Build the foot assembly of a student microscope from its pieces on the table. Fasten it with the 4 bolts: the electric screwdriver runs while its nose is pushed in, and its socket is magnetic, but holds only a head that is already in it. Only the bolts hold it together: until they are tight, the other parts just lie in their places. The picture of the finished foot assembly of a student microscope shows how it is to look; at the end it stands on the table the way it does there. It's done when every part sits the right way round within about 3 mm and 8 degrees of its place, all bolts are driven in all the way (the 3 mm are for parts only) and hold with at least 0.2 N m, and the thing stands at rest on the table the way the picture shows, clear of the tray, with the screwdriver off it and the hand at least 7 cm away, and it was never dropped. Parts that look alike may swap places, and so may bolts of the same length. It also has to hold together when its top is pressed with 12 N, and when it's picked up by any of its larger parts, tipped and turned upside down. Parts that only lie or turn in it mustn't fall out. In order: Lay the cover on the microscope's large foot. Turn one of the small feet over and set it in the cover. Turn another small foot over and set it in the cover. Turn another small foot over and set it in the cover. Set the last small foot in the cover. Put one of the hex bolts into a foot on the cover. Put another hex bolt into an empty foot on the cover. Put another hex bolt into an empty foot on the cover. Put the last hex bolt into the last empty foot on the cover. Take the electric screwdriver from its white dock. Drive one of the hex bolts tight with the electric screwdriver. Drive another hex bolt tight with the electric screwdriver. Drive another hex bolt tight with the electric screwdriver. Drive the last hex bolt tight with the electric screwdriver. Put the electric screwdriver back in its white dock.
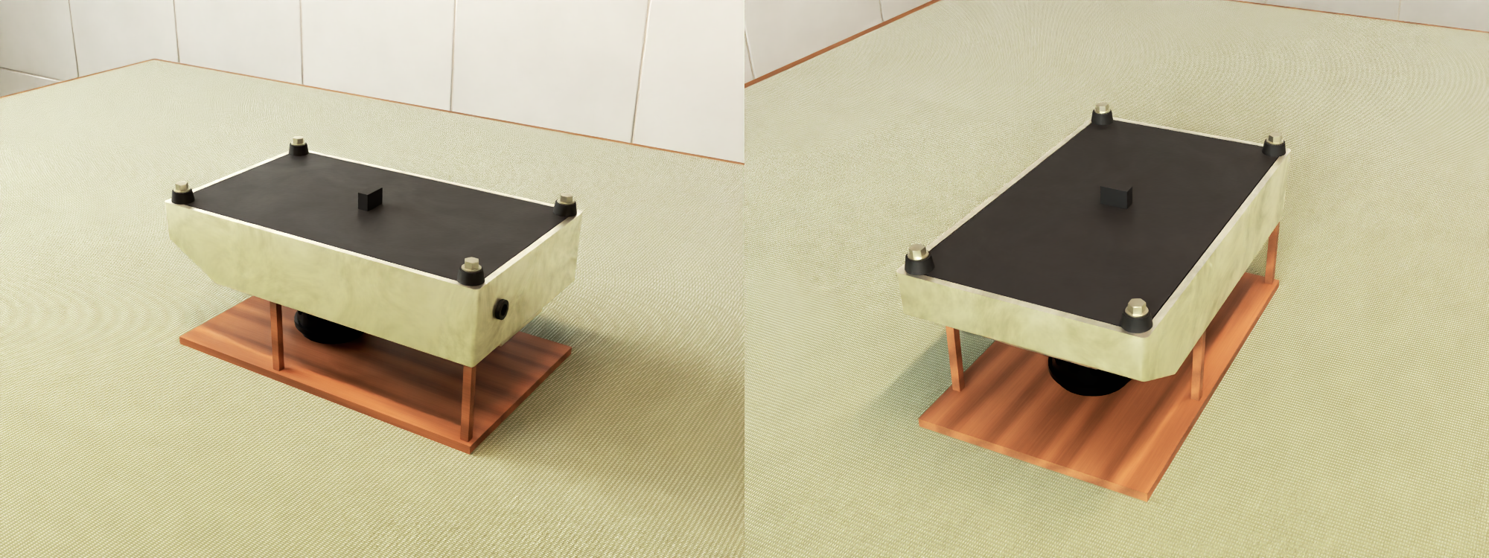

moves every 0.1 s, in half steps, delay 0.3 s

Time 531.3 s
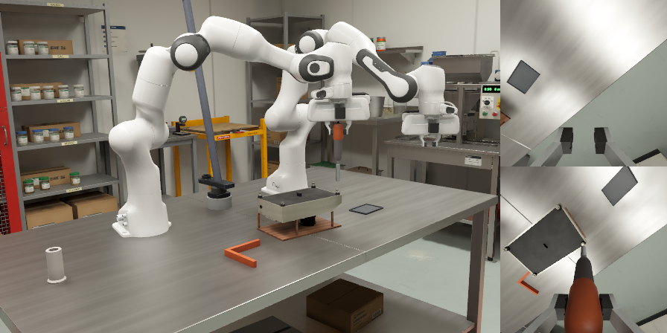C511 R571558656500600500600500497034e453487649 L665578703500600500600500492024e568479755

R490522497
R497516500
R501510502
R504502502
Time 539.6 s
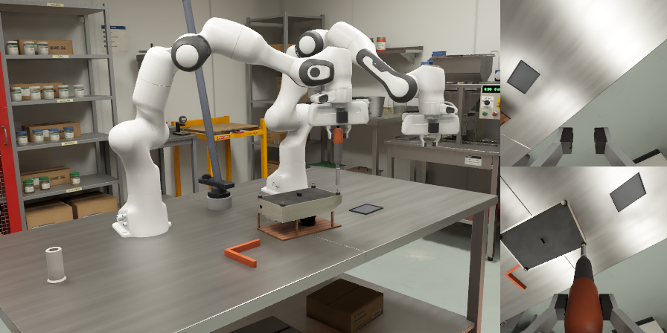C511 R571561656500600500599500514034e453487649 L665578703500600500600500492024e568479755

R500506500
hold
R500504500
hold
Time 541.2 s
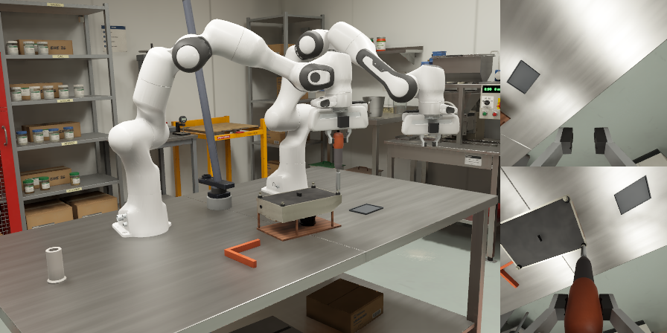C511 R572565656500600500597500522034e454488648 L665578703500600500600500492024e568479755

hold
R500510497500500500500
R499512498
R499512498
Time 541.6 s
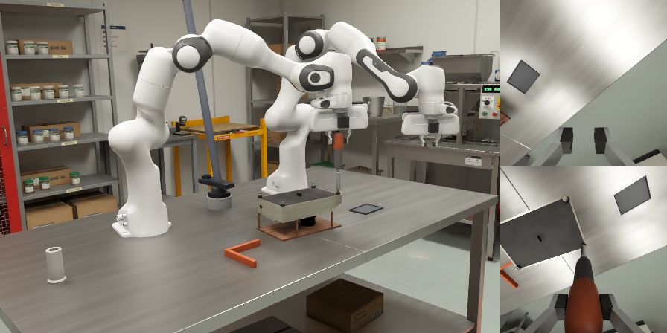C511 R572565656501600500597499522034e454488648 L665578703500600500600500492024e568479755

hold
R498512497
hold
hold
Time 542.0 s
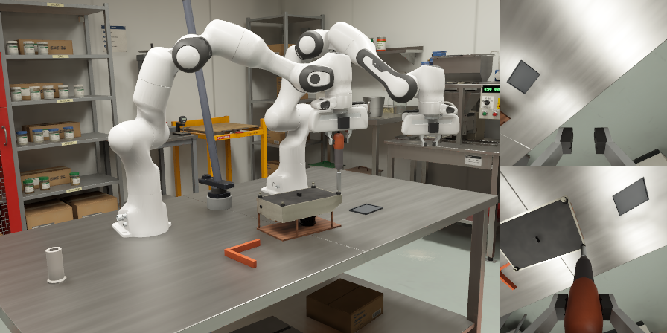C511 R572565657502600501597498522034e454488648 L665578703500600500600500492024e568479755

R495512496
hold
hold
R498514497
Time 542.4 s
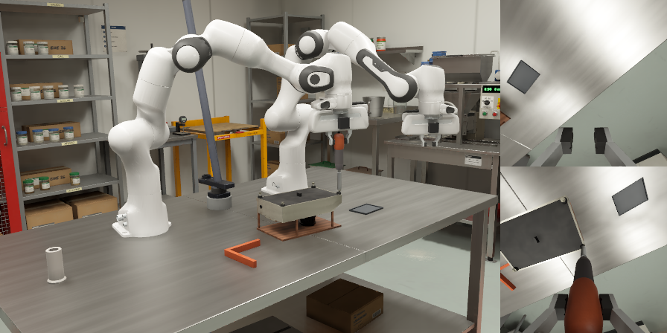C511 R572566657502600501597498522034e454488648 L665578703500600500600500492024e568479755

hold
hold
hold
hold
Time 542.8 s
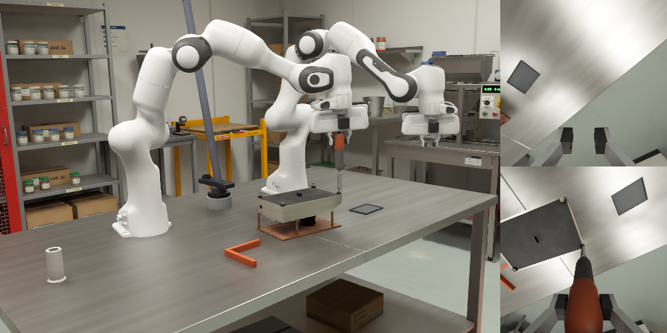C511 R572566657503600501597497522034e454488648 L665578703500600500600500492024e568479755

hold
hold
Re504500512
hold
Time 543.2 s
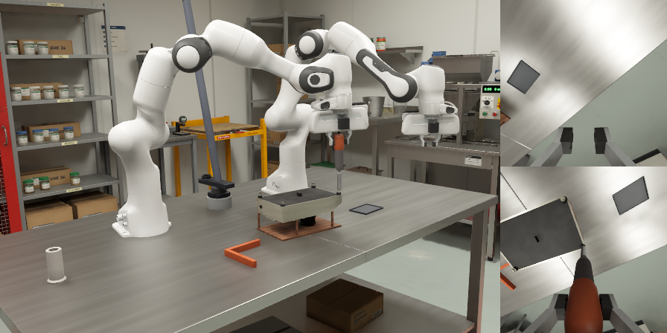C511 R572566656502600501597498522034e454488648 L665578703500600500600500492024e568479755

hold
hold
R499508498
hold
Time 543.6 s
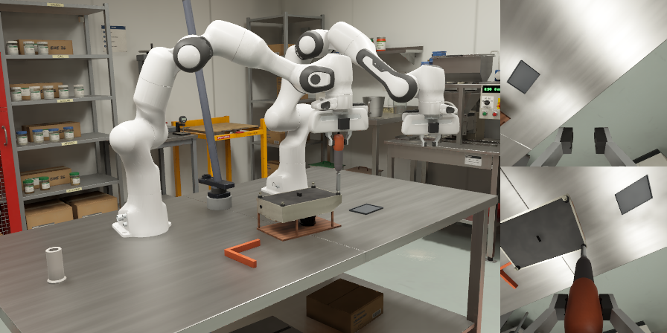C511 R572566656500600500597500522034e455488650 L665578703500600500600500492024e568479755

hold
hold
hold
hold
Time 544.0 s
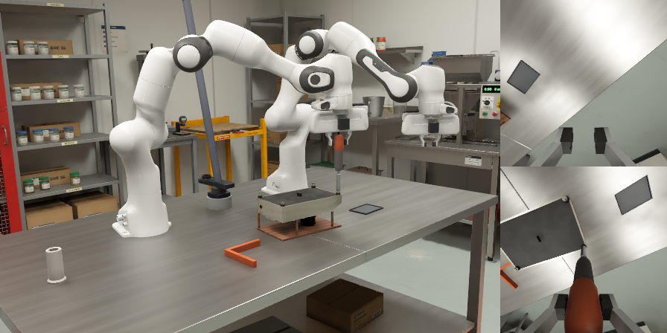C511 R572566656500600500597500522034e455488650 L665578703500600500600500492024e568479755

hold
hold
hold
hold
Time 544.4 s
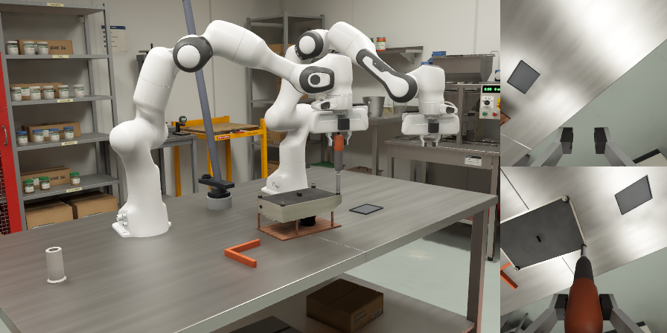C511 R572566656500600500597500522034e455488650 L665578703500600500600500492024e568479755

hold
hold
hold
hold
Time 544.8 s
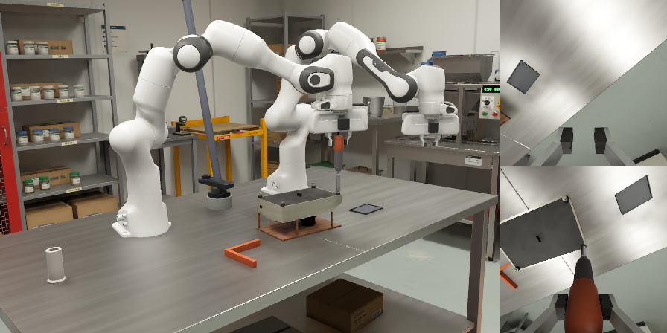C511 R572566656500600500597500522034e455488650 L665578703500600500600500492024e568479755

hold
hold
hold
hold
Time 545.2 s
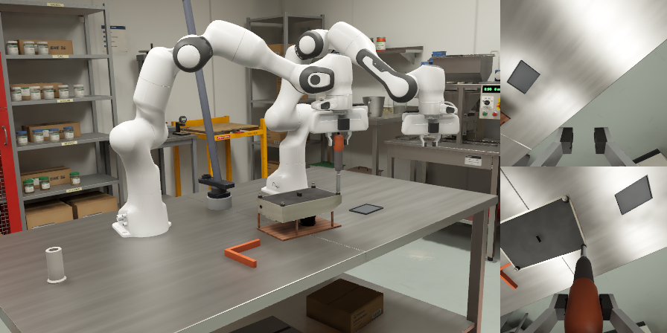C511 R572566656500600500597500522034e455488650 L665578703500600500600500492024e568479755

hold
hold
hold
hold
